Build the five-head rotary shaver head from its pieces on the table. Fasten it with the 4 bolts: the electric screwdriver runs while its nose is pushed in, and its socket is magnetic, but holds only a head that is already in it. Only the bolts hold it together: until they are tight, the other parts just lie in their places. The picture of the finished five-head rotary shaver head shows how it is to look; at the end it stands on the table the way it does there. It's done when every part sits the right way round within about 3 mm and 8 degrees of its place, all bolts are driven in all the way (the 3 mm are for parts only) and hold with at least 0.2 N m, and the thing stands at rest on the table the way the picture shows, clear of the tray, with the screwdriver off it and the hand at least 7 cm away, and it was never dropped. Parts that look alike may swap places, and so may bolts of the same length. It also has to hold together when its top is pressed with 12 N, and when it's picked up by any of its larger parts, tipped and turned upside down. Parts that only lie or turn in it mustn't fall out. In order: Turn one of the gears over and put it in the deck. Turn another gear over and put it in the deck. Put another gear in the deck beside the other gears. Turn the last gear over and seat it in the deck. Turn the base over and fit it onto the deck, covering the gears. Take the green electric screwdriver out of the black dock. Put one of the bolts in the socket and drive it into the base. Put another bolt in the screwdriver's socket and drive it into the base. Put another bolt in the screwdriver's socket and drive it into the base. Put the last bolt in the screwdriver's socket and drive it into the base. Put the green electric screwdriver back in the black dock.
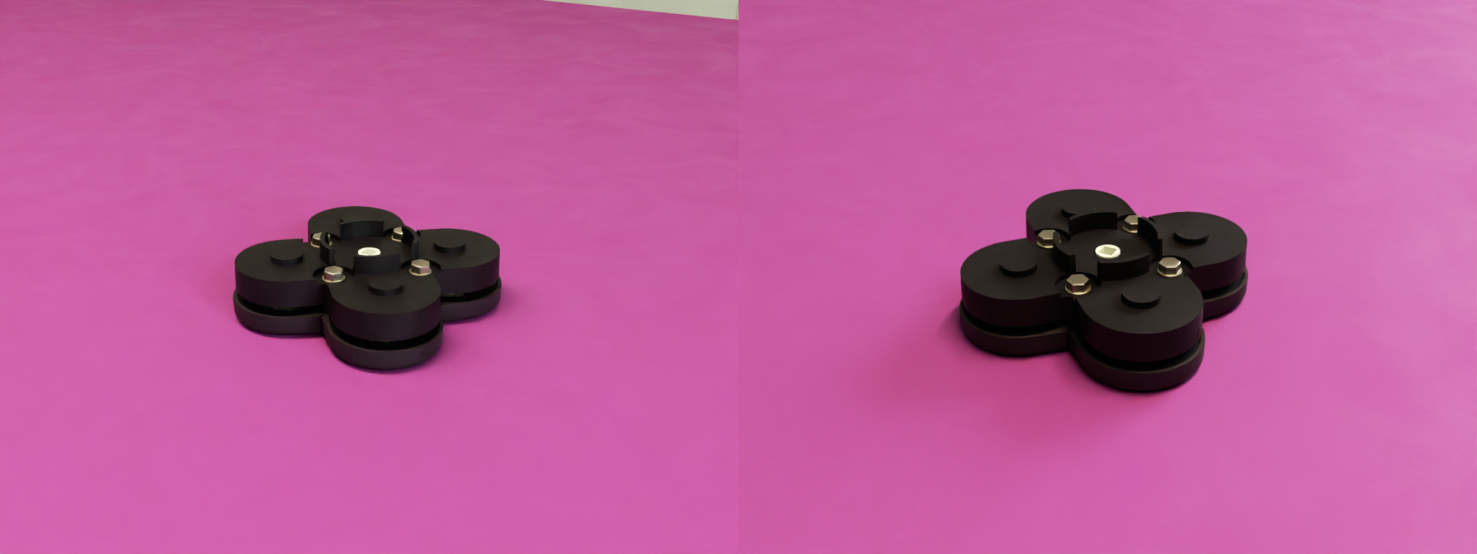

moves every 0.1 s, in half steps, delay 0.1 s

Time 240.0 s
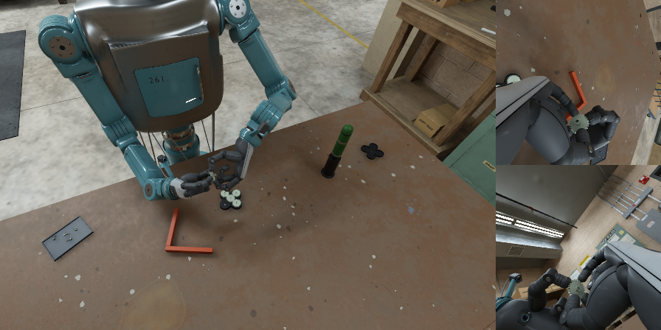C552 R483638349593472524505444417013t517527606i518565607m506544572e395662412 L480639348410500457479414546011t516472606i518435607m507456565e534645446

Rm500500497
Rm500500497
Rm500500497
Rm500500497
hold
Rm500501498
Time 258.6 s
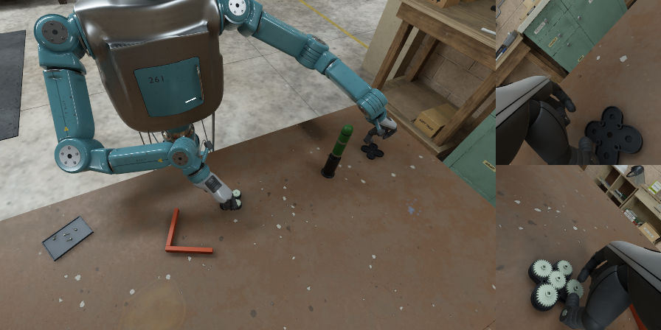C552 R487681352508600506576498435012t518528607i518565608m506545564e391639364 L627677419500600500406500466029t516483607i516423607m507456574e560619469

hold
hold
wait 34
R500500500502500499500t499505498i501494498
R502500499500496497500i501493498m500500499
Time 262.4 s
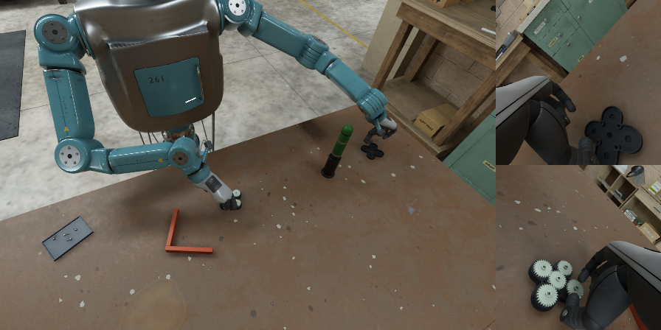C552 R487681352508600506576498435012t518528607i517565608m506545564e391639364 L627677419500600500406500466029t516483607i516423607m507456574e560619469

R502500499500494497500i501493497
Rt500506498
Rm500500499
Rt501506497
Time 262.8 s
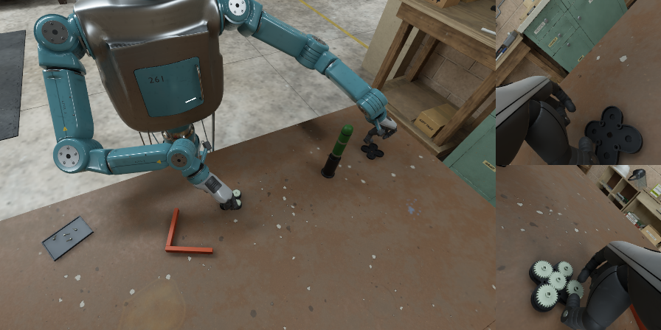C552 R487681352509599507578497437012t517528607i517565608m506545563e391639364 L627677419500600500406500466029t516483607i516423607m507456574e560619469

hold
Re500506507
hold
hold
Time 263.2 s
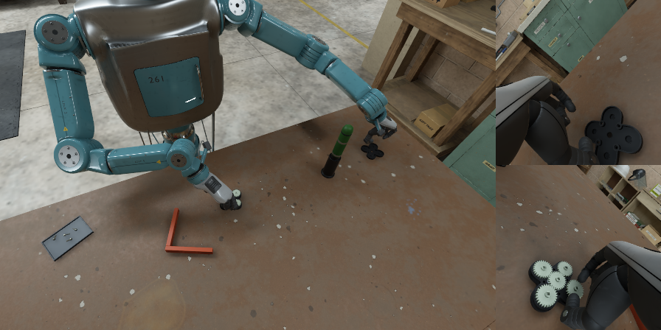C552 R487681352509599507578498437012t518528607i517565608m506545563e391640365 L627677419500600500406500466029t516483607i516423607m507456574e560618469

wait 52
Rt500506497
hold
R500502500
R500502500501502502500
R500502500
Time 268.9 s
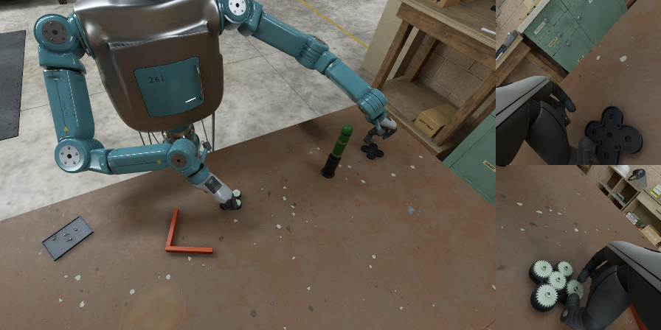C552 R487681352509599507578498437012t517528607i517565608m506545563e391640365 L627677419500600500406500466029t516483607i516423607m507456574e560618469

R500502500500502500500
hold
R500504503i501494498
Rt500503500i500498500
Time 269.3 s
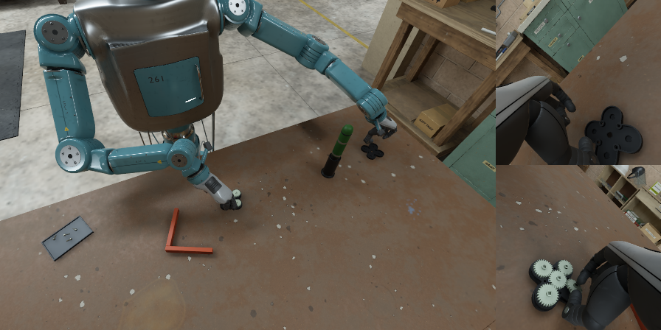C552 R487681352509599507577498436004t518533604i519558605m506545563e391640365 L627677419500600500406500466029t516483607i516423607m507456574e560618469

R500504500t500498502i499505503m500499512
R500500500
hold
Rm500500502
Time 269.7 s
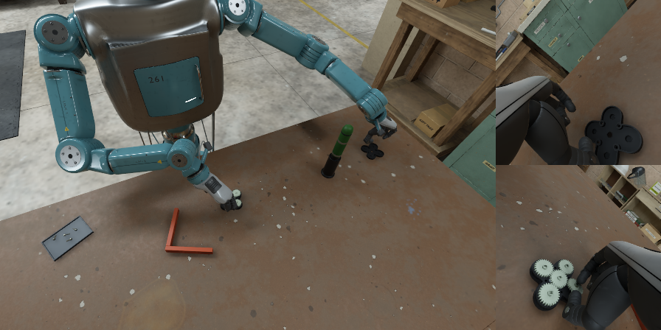C552 R487681352509599507577498436006t517531606i518562607m507543573e391640365 L627677419500600500406500466029t516483607i516423607m507456574e560618469

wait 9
Rt500497500i500503500
Rt499492500i499508499
hold
Ri499504500
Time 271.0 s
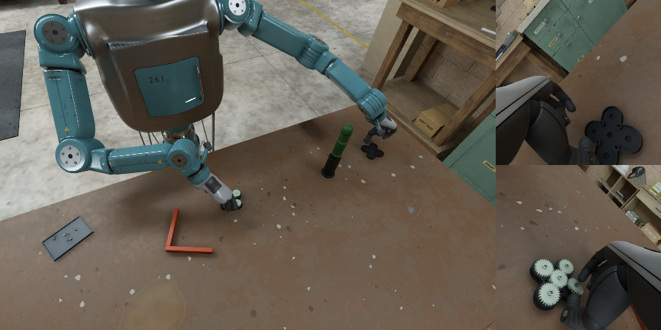C552 R487682352509599507577498436015t517526606i517568607m507543574e391640365 L627677419500600500406500466029t516483607i516423607m507456574e560618469

R500498500t500498500i500502500
R502492499
R500484497t500499500i500501500
R500474500
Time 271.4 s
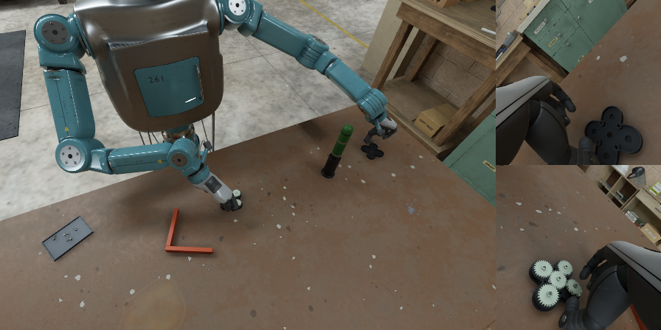C552 R487680352509599507577498436019t517523606i517571607m507543574e391640365 L627677419500600500406500466029t516483607i516423607m507456574e560618469

R500466500
R500458500
R501458502
R501472502
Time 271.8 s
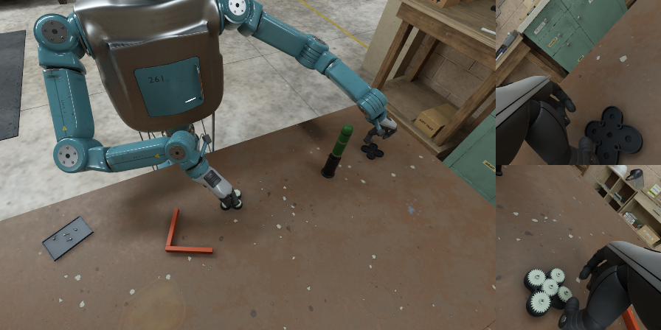C552 R487674352509599507577498436020t517522606i517571607m507543574e392638363 L627677419500600500406500466029t516483607i516423607m507456574e560618469

hold
hold
hold
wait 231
R502504499502502506500
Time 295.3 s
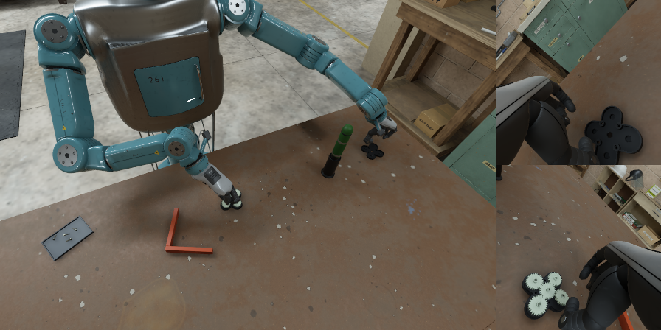C552 R488670352509599507577498436020t517522606i517571607m507543574e392637363 L627677419500600500406500466029t516483607i516423607m507456574e560618469

R505514497507506517500
R509522496511508526500t500499500i500501500
R509524496512508531500
R509526496512508531500
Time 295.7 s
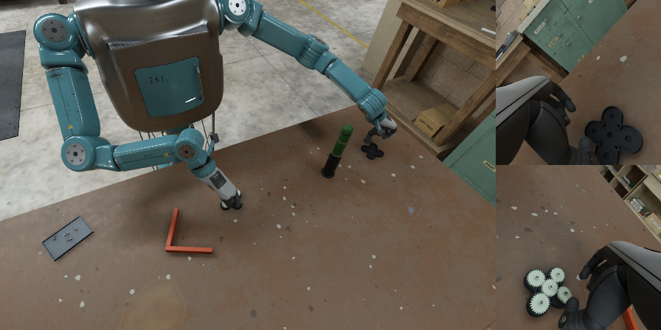C552 R488674352495599513573512433021t517522606i517572607m507543574e398635363 L627677419500600500406500466029t516483607i516423607m507456574e560618469

R508526494512508531500
R507520495510508525500
R503510498504504512500
hold
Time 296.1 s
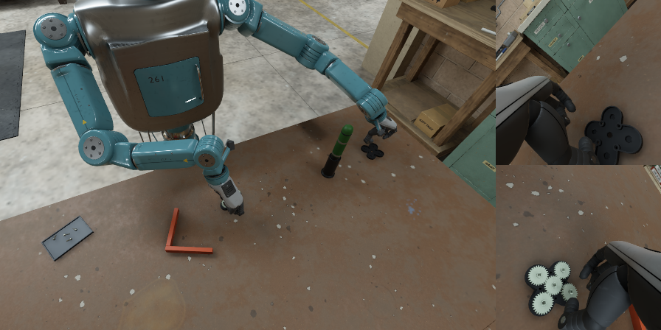C552 R489678351477595522565532431021t517522606i517572607m507543574e411631364 L627677419500600500406500466029t516483607i516423607m507456574e560618469

R500500500
hold
Re502512510
hold
hold
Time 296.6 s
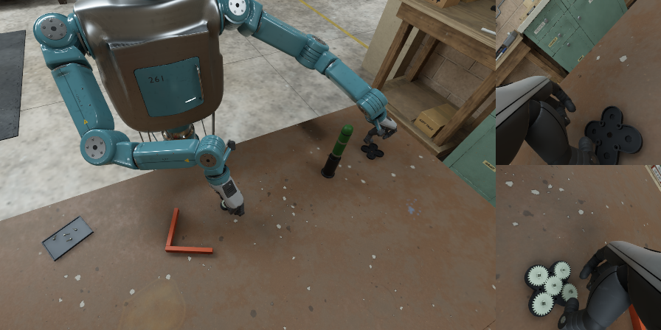C552 R489678351477595521565531431021t517522606i517572607m507543574e412632365 L627677419500600500406500467029t516483607i516423607m507456574e560618469

hold
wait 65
R498506501
R497510502t500501500i500499500
R497512502
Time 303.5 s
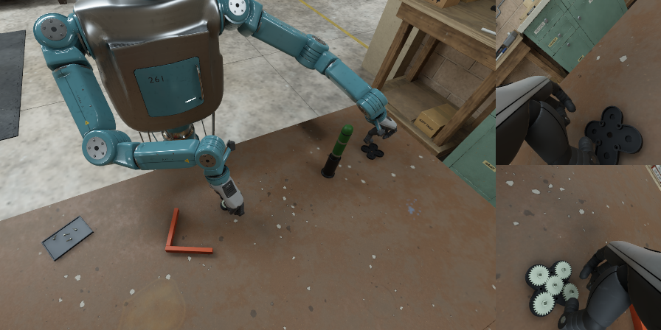C552 R489679351477595521565531431021t517522606i517572607m507543574e412632366 L627677419500600500406500466029t516483607i516423607m507456574e560618469

R497512502
R497514502
R497512502t500503500i500497500
Rt500504500i500495500
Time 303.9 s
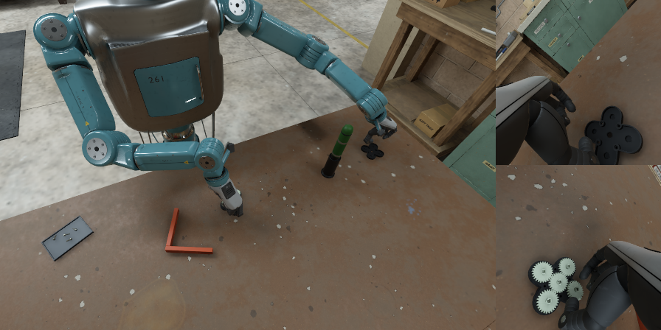C552 R488682352477595521565531431020t517522606i517571607m507543574e411634366 L627677419500600500406500466029t516483607i516423607m507456574e560618469

hold
Rt501503500i501495500
Ri501495500
Rt500502500
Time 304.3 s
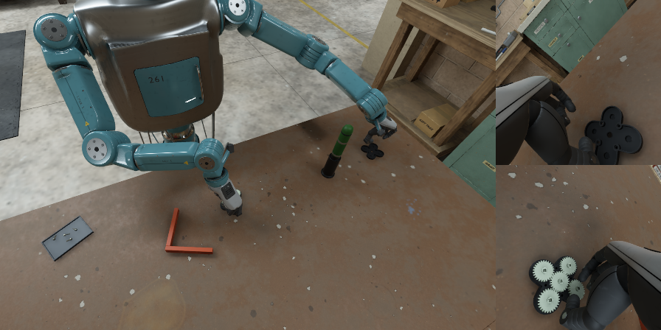C552 R488682352477595521565531431013t517527606i518565608m507543574e411634366 L627677419500600500406500466029t516483607i516423607m507456574e560618469

Rt500499499i500499499
Rt500502498i500497498m500500497
Rt500504499i500496499
Rm500500497
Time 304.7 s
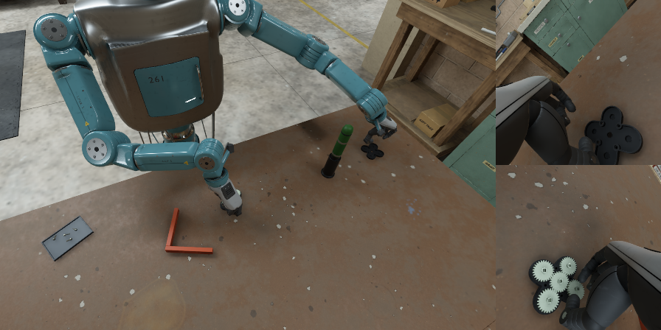C552 R488682352477595521565531431012t518526606i518564607m507543572e411634366 L627677419500600500406500466029t516483607i516423607m507456574e560618469

R500498500t500503499m500500497
Ri501496498m500500497
Rm500500497
R502498499m500500497
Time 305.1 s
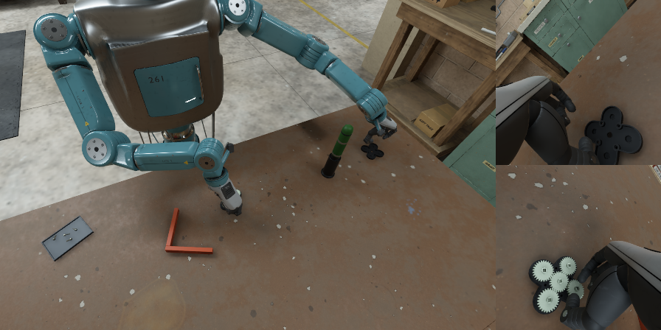C552 R488682352477595521565531431011t518527607i518564608m507543568e410634366 L627677419500600500406500466029t516483607i516423607m507456574e560618469

R502496499499498498500m500500497
R501496502495496493500t500503499i501495499m500501498
R498498501492492489500m500501498
R497498502490490485500t500502500m500501499
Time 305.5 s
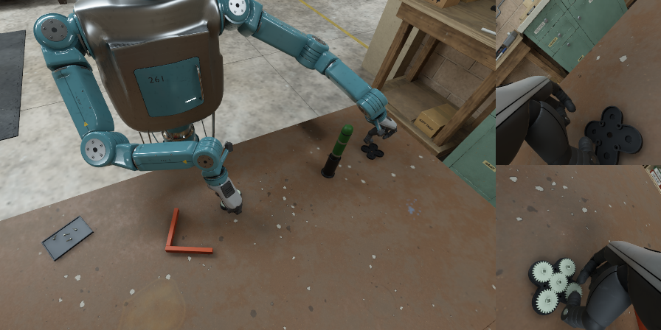C552 R489681352480596519567528432007t518530606i519560607m507544565e410634366 L627677419500600500406500466029t516483607i516423607m507456574e560618469

R500500500502502503500t500503500
hold
hold
Rt500502499
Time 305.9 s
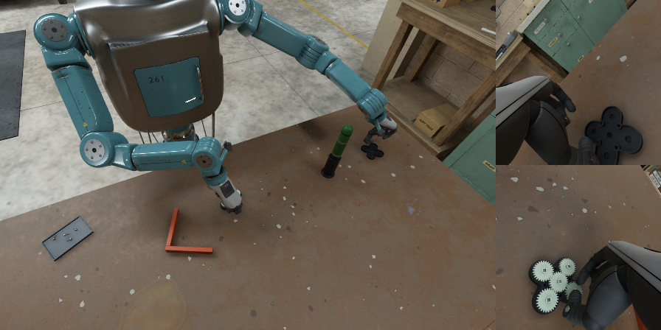C552 R488682352479596519567528432004t518533606i519559607m507545564e409635366 L627677419500600500406500466029t516483607i516423607m507456574e560618469

hold
Rt500498501i499503501m500499509
hold
Ri499503501m500499507
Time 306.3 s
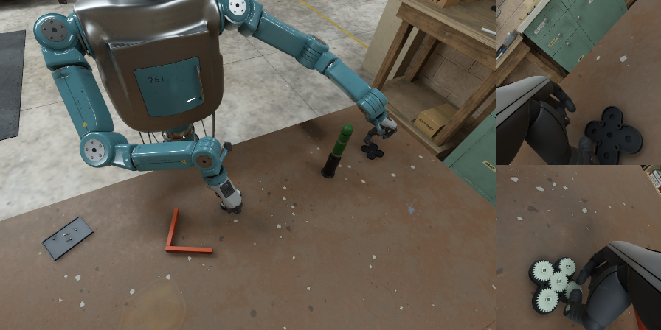C552 R488681352479596519567528432004t518533606i518561607m507543569e409635366 L627677419500600500406500466029t516483607i516423607m507456574e560618469

hold
Rm500500502
hold
hold
hold
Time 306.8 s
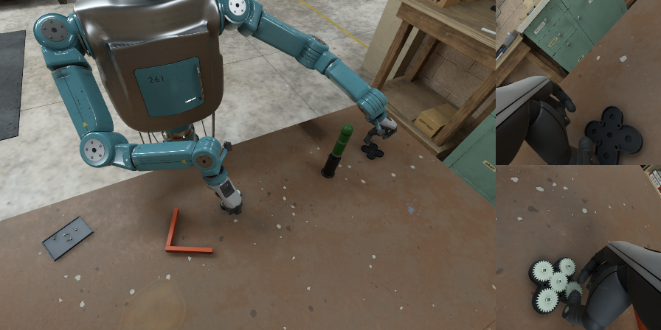C552 R488681352479596519568528432006t517532606i518563608m507543574e409635366 L627677419500600500406500466029t516483607i516423607m507456574e560618469

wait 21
Ri500499500
hold
hold
hold
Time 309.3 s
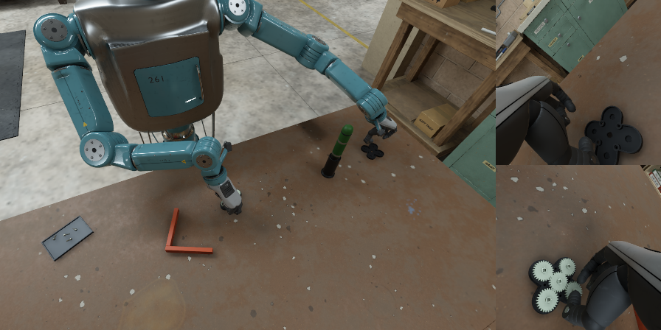C552 R488681352479596519568528432006t517532606i518562608m507543575e409635366 L627677419500600500406500466029t516483607i516423607m507456574e560618469

hold
hold
Ri500500499
hold
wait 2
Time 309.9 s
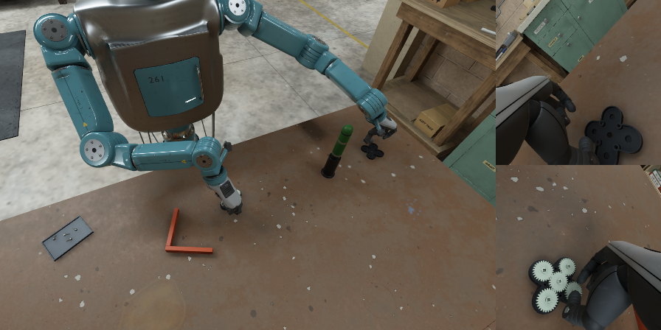C552 R488681352479596519568528432006t517531606i518562607m507543575e409635366 L627677419500600500406500466029t516483607i516423607m507456574e560618469

Ri500500501
hold
hold
hold
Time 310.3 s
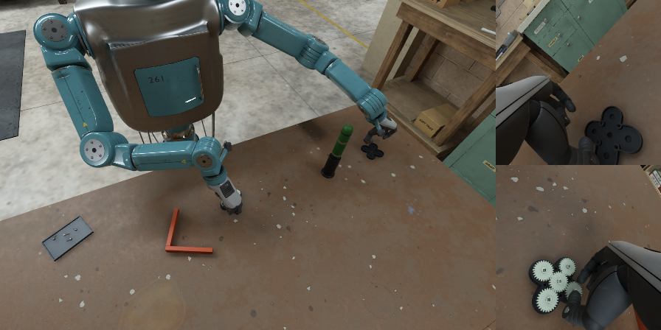C552 R488681352479596519568528432006t517531606i518563608m507543575e409635366 L627677419500600500406500466029t516483607i516423607m507456574e560618469

hold
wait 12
Ri499500499
hold
hold
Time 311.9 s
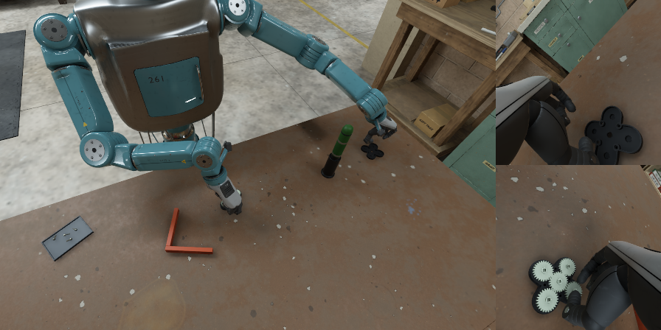C552 R488681352479596519568528432006t517531606i518563607m507543575e409635366 L627677419500600500406500466029t516483607i516423607m507456574e560618469

Ri500500501
hold
hold
hold
hold
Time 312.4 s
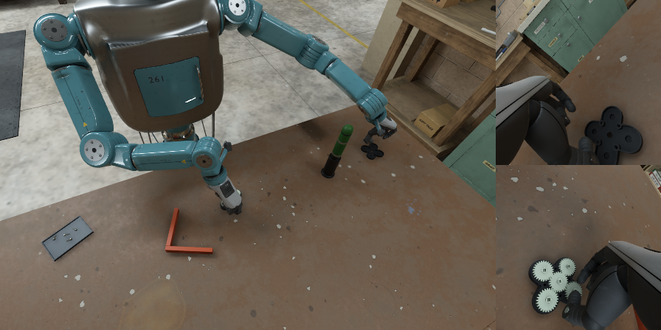C552 R488681352479596519568528432006t517531606i518563608m507543575e409635366 L627677419500600500406500466029t516483607i516423607m507456574e560618469

hold
hold
hold
Ri500500499
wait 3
Ri500500501
hold
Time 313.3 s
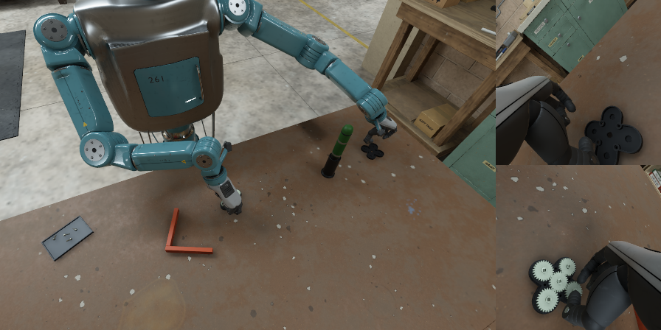C552 R488681352479596519568528432006t517531606i518563607m507543575e409635366 L627677419500600500406500466029t516483607i516423607m507456574e560618469

hold
hold
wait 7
Ri499500499
hold
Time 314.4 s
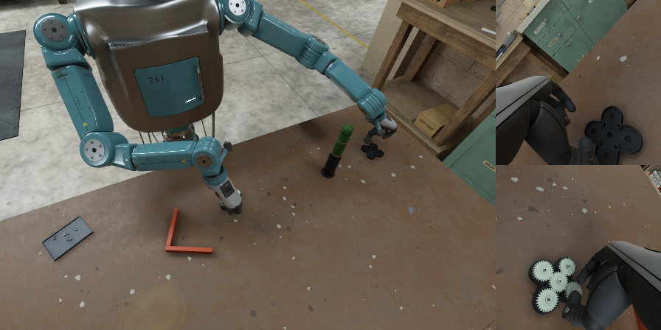C552 R488681352479596519568528432006t517531606i518563608m507543575e409635366 L627677419500600500406500466029t516483607i516423607m507456574e560618469

hold
Ri500500501
hold
hold
hold
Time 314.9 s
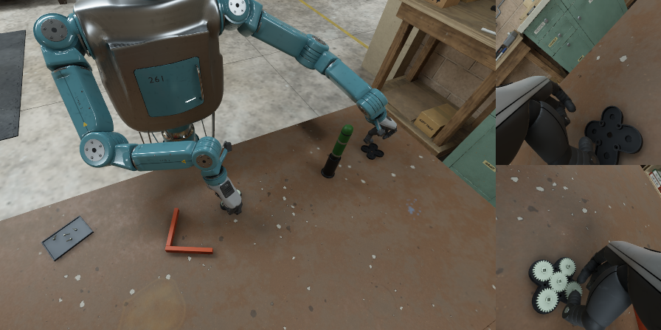C552 R488681352479596519568528432007t517531606i518563608m507543575e409635366 L627677419500600500406500466029t516483607i516423607m507456574e560618469

hold
hold
Ri500500499
hold
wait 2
